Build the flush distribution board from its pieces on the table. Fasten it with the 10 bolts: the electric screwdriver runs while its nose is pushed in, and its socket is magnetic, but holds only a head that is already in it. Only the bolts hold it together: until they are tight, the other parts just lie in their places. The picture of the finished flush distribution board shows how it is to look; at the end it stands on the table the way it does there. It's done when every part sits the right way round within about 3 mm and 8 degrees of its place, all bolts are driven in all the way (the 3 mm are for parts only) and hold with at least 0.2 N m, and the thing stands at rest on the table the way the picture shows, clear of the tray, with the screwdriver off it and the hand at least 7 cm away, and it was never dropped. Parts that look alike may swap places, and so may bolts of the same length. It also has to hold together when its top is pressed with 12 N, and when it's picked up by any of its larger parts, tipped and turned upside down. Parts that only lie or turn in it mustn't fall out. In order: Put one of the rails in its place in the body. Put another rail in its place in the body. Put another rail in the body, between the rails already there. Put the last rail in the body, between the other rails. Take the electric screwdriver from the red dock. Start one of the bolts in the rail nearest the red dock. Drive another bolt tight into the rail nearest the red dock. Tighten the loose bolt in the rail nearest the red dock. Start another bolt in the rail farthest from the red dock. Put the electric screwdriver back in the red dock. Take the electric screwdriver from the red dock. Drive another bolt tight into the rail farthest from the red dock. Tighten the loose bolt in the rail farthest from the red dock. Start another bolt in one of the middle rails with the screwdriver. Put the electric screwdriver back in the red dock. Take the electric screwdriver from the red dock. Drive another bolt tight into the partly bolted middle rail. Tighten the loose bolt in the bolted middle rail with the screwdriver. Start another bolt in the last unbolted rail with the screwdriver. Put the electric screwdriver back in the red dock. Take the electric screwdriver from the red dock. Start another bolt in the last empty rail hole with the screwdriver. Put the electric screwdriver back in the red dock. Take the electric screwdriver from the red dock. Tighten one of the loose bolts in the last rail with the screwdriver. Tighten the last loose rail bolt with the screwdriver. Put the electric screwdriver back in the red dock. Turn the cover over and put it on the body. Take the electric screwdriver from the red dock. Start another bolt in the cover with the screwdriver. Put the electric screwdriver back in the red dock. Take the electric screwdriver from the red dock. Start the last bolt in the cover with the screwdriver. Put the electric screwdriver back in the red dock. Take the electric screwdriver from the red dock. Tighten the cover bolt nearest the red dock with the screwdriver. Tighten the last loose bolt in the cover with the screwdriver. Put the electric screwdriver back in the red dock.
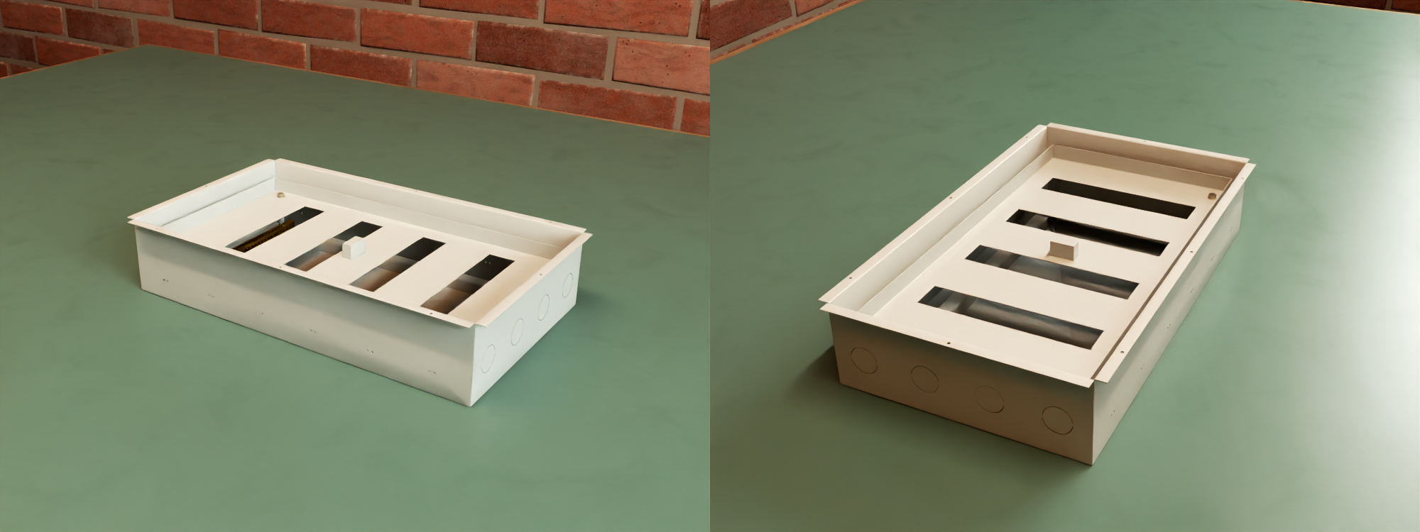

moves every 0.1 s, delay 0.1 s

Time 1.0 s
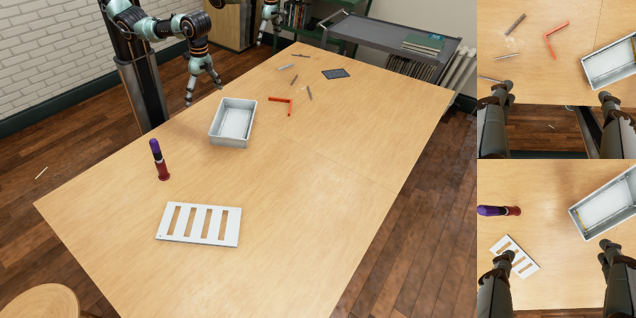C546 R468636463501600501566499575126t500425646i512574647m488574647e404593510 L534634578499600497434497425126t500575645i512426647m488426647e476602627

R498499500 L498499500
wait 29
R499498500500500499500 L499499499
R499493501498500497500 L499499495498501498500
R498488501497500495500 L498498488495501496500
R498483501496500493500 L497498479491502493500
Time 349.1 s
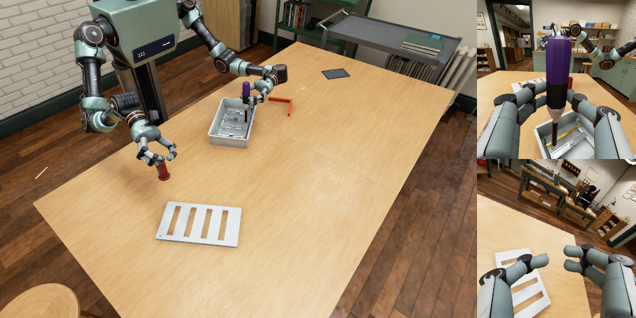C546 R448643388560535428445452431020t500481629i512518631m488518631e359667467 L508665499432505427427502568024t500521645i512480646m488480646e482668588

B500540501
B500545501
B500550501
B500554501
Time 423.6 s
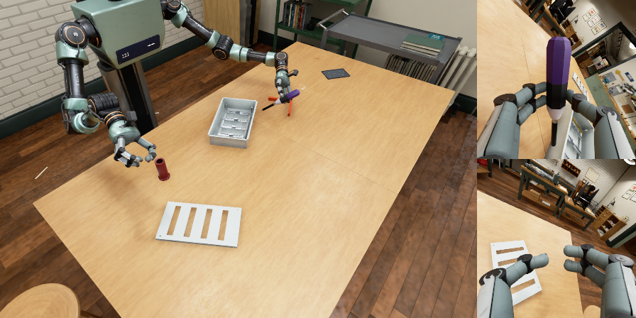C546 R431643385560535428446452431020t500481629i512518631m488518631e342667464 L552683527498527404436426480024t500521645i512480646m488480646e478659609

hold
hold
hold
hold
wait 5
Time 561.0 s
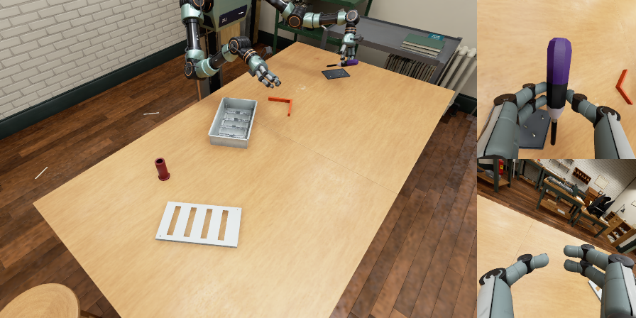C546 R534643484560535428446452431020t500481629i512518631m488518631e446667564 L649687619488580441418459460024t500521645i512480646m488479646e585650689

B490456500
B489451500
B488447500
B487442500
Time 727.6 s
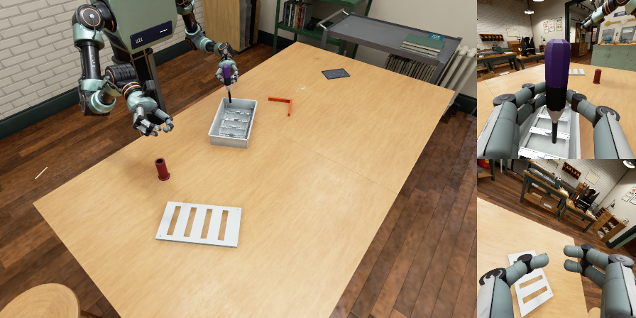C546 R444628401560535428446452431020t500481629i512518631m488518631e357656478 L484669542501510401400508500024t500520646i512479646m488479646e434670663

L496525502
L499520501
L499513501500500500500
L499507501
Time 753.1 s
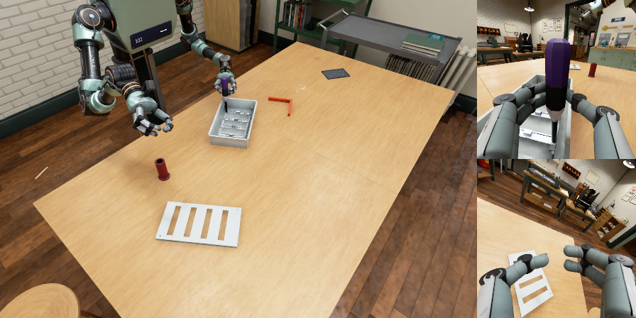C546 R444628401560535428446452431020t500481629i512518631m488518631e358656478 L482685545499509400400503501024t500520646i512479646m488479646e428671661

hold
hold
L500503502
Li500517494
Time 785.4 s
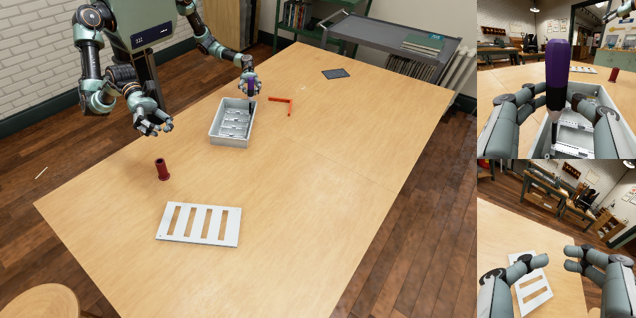C546 R445628401560535428446452431020t500481629i512518631m488518631e357656478 L512681539501509400400502499024t500520646i512479646m488479646e452672651

L501466499500500498500
L501467499500500498500
L500472500
L499482501
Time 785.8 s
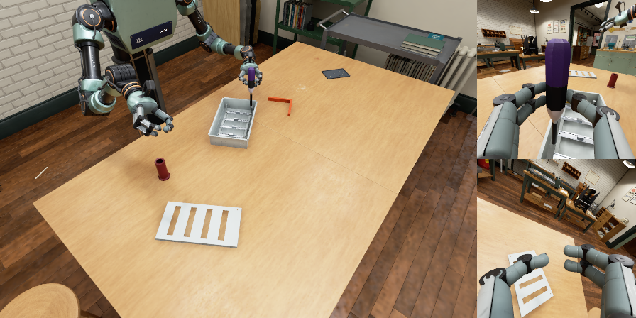C546 R445628401560535428446452431020t500481629i512518631m488518631e357656478 L513668538502509400400504499024t500520646i512479646m488479646e456669654

L498491503500500501500
L497496503499500502500
hold
hold
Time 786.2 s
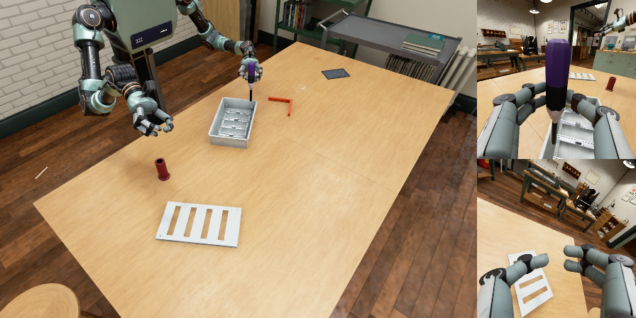C546 R445628401560535428446452431020t500481629i512518631m488518631e357656478 L513664539501509400400502499024t500520646i512479646m488479646e458667656

hold
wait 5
B500502500
B501507500
B501515500
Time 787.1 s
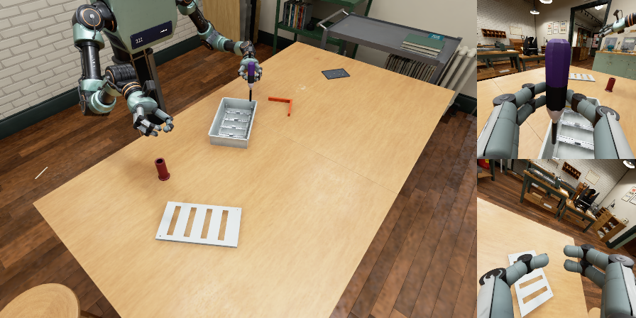C546 R445628401560535428446452431020t500481629i512518631m488518631e358656478 L512664539501509400400502499024t500520646i512479646m488479646e458668656

B502522500
B503530500
B503537500
B504543500
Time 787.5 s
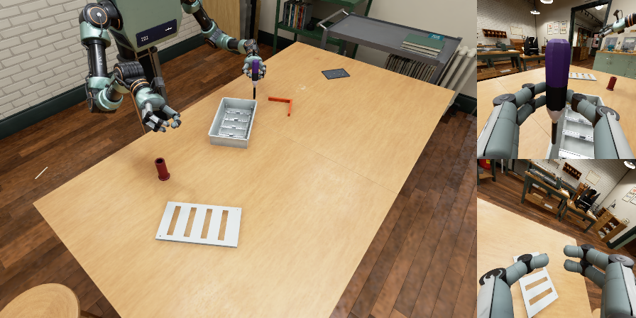C546 R451628407560535428446452431020t500481629i512518631m488518631e364656485 L519664545501509400400502499024t500520646i512479646m488479646e465668663

B505549500
B505555500
B505559500
B505562500
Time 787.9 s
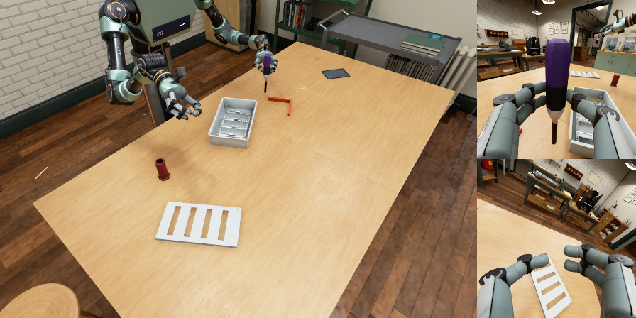C546 R466628422560535428446452431020t500481629i512518631m488518631e380656500 L534664560501509400400502499024t500520646i512479646m488479646e480668677

B506565500
B506569500
B506569500
B506569500
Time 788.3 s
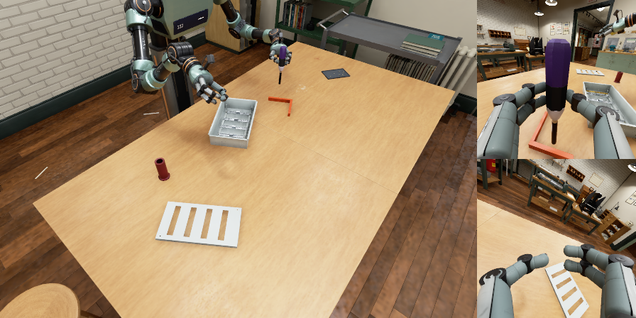C546 R487628443560535428446452431020t500481629i512518631m488518631e400656520 L555664581501509400400502499024t500520646i512479646m488479646e501668698

B506570500
B506570500
B506565500
B506563500
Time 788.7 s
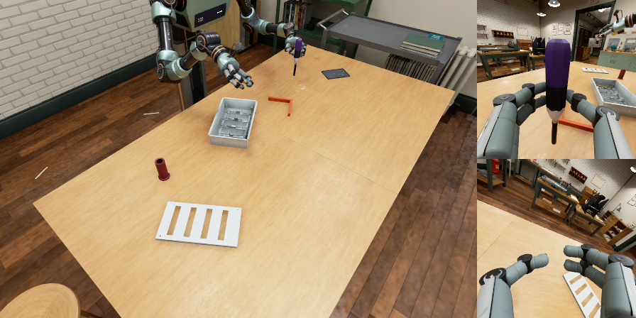C546 R510628465560535428446452431020t500481629i512518631m488518631e422656542 L578664602501509400400502499024t500520646i512479646m488479646e523668719

B505559500
B505557500
B505551500
B504545500
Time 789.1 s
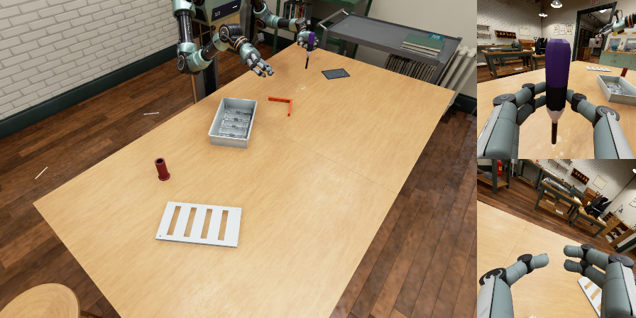C546 R529628483560535428446452431020t500481629i512518631m488518631e442656560 L597664621501509400400502499024t500520646i512479646m488479646e543668738

B503539500
B503531500
B502525500
B501517500
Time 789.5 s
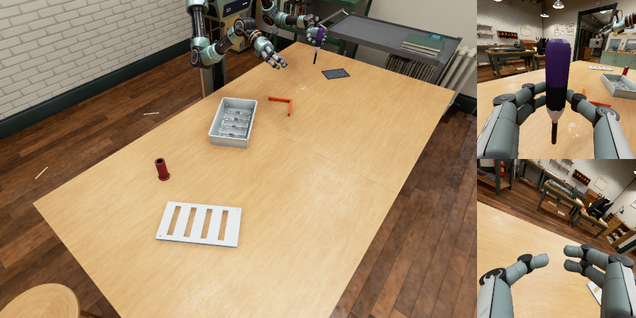C546 R542628496560535428446452431020t500481629i512518631m488518631e455656573 L610664634501508400400502499024t500520646i512479646m488479646e555668750

B501510500
hold
hold
hold
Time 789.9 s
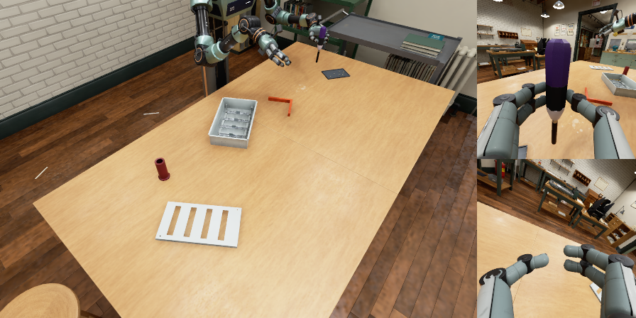C546 R546628499560535428446452431020t500481629i512518631m488518631e458656576 L614664637501508400400502499024t500520646i512479646m488479646e559668754

hold
hold
hold
hold
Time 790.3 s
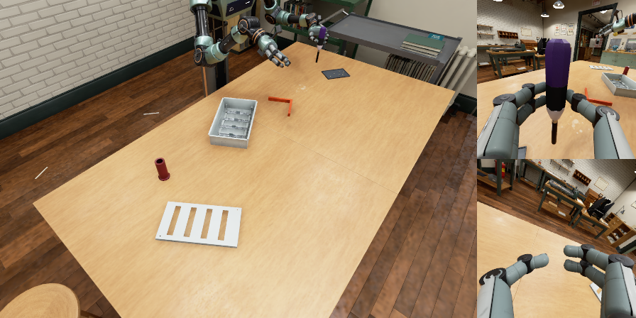C546 R545628499560535428446452431020t500481629i512518631m488518631e458656576 L613664637501509400400502499024t500520646i512479646m488479646e559668754

hold
hold
hold
hold
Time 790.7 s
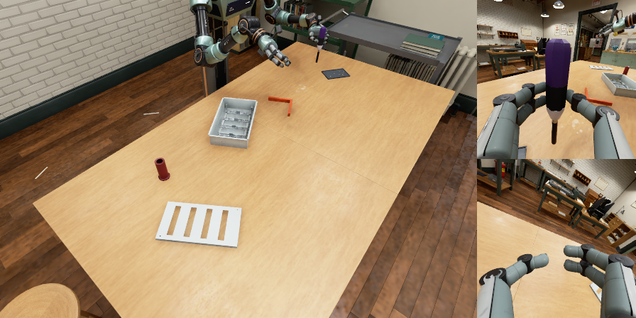C546 R545628499560535428446452431020t500481629i512518631m488518631e458656576 L613664637501509400400502499024t500520646i512479646m488479646e559668754

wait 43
L502499501500499500500
L507501502500497500500
L517503504500494500500
L527505505500491500500
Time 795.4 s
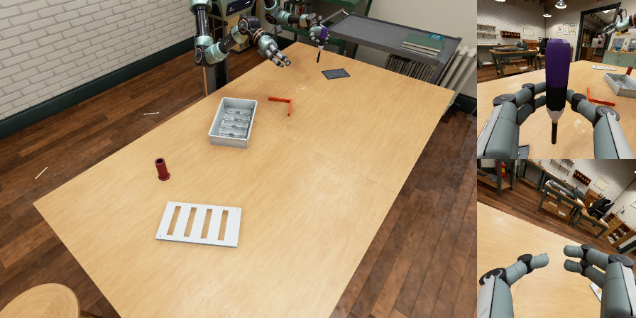C546 R545628499560535428446452431020t500481629i512518631m488518631e458656576 L616665637504509400400502496024t500520646i512479646m488479646e559668754

L535508507499488500500
L541510510499485500500
L544510513500484500500
L545510515500484500500
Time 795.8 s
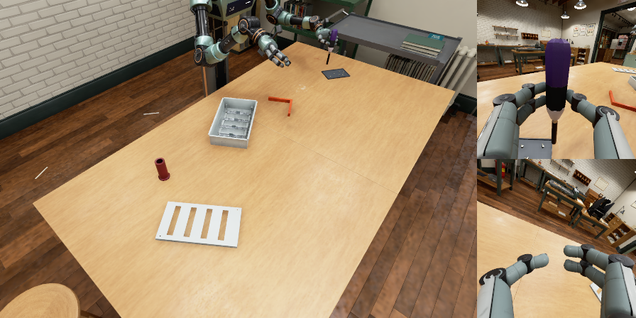C546 R545628499560535428446452431020t500481629i512518631m488518631e458656576 L633669641523508403403501477024t500520646i512479646m488479646e561667752

L542511515500485500500
L537513515500486500500
L527514512500488500500
L518513510501492499500
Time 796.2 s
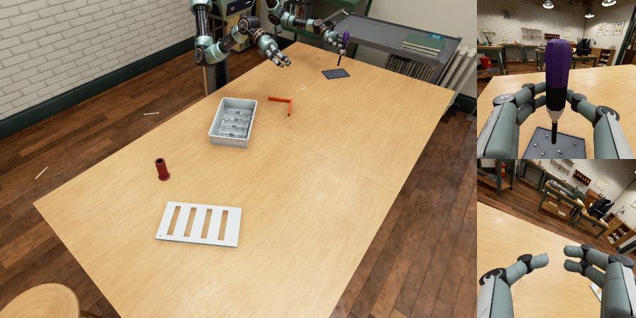C546 R545628499560535428446452431020t500481629i512518631m488518631e458656576 L651675647543509410410501457024t500520646i512479646m488479646e564667750

L510511507501495499500
L504508504
L499503501
hold
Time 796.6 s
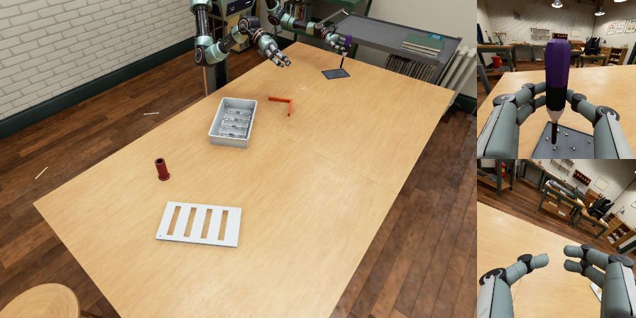C546 R545628499560535428446452431020t500481629i512518631m488518631e458656576 L656680649549509413413502451024t500520646i512479646m488479646e563668748

hold
Lm500517495
hold
hold
hold
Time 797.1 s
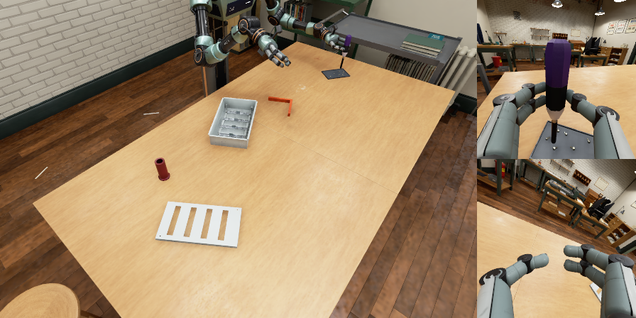C546 R545628499560535428446452431020t500481629i512518631m488518631e458656576 L655680649549509413413502451024t500520646i512479646m488479646e563668748

Lm500518494
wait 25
Lm500518493
hold
hold
hold
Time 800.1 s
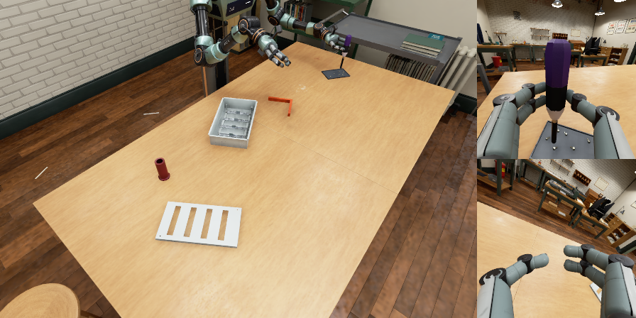C546 R545628499560535428446452431020t500481629i512518631m488518631e458656576 L655680649549509413413502451024t500520646i512479646m488479646e563668748

hold
L499500501
L499503501500500501500
L499506501
L498508501501500501500
L498507501
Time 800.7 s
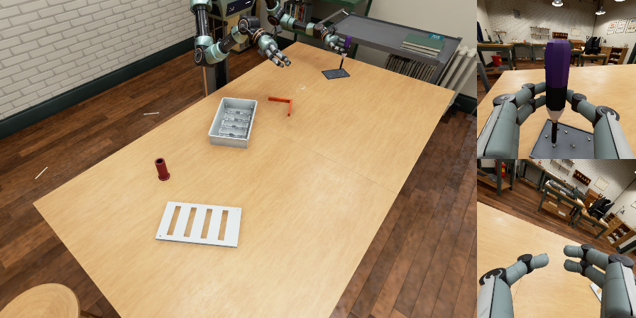C546 R545628499560535428446452431020t500481629i512518631m488518631e458656576 L655682649549510413413501451024t500520646i512479646m488479646e563668747

L498505501
L499503501
L499502501
L499500500
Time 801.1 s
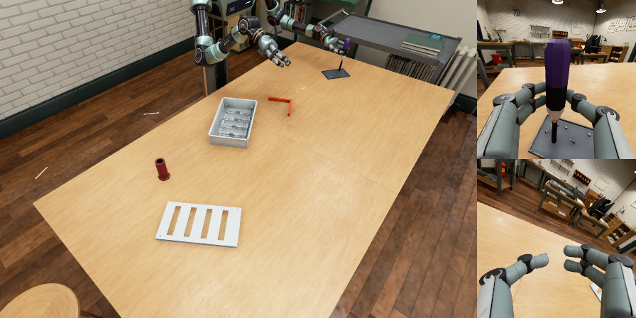C546 R545628499560535428446452431020t500481629i512518631m488518631e458656576 L655685649549511413413501451024t500520646i512479646m488479646e562669747

hold
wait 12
Li500518493
hold
hold
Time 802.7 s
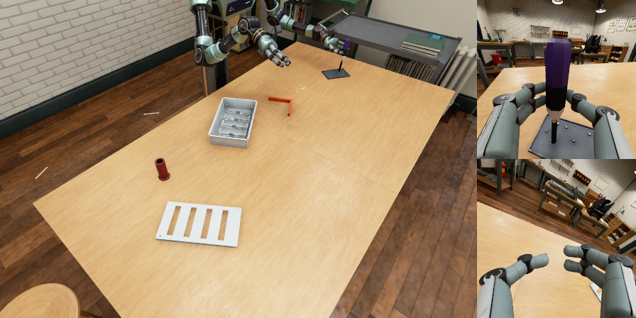C546 R545628499560535428446452431020t500481629i512518631m488518631e458656576 L655686649549511413413501451024t500520646i512479646m488479646e562669746

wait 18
L499499501
L498499501
L496499501500503500500
L493499501500508500500
L492500502500514500500i500518494
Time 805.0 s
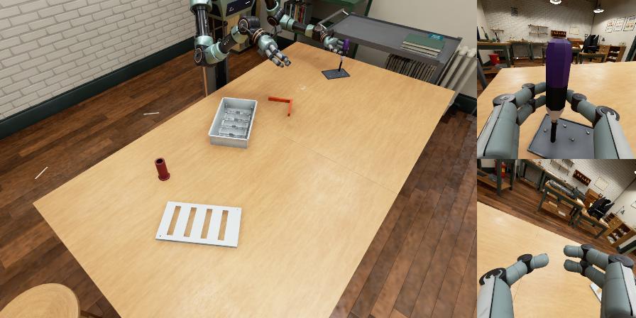C546 R545628499560535428446452431020t500481629i512518631m488518631e458656576 L654686649546511412411501454024t500520646i512479646m488479646e562669747

L492500503500519501500
L493500502500521501500m500519493
L494500502500521500500
L494499502500522500500
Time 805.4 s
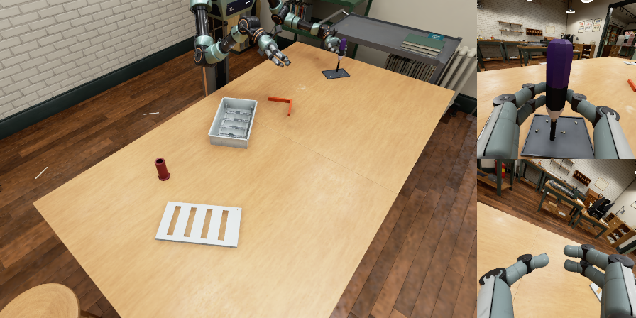C546 R545628499560535428446452431020t500481629i512518631m488518631e458656576 L650686650519511402402501481024t500520646i512479646m488479646e569665746

L493499501501522500500
L493499501501521500500
L493500500500521501500
L494500500500518501500
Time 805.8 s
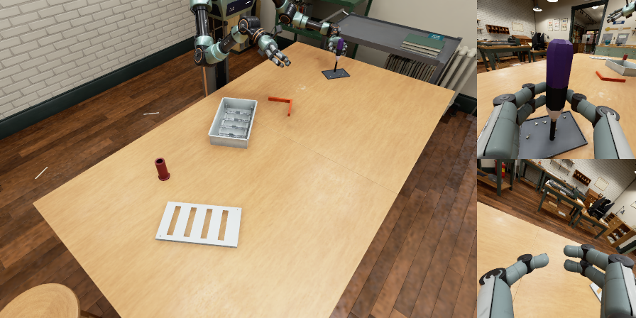C546 R545628499560535428446452431020t500481629i512518631m488518631e458656576 L647686650487511401401502513024t500520646i512479646m488479646e580661737

L495499500501513500500
L496499501501508500500
L497498501
L498495500
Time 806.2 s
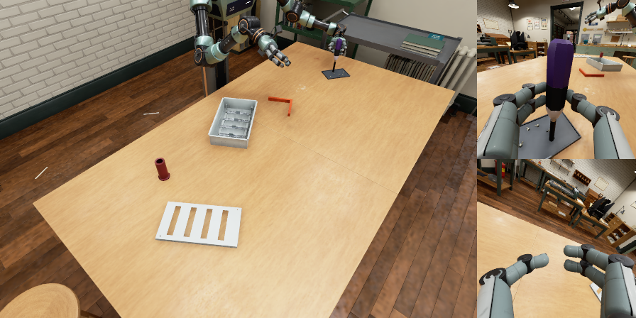C546 R545628499560535428446452431020t500481629i512518631m488518631e458656576 L645686650470511405405502530024t500520646i512479646m488479646e588655726

L498489499
L499484498
L499483498
L498488498
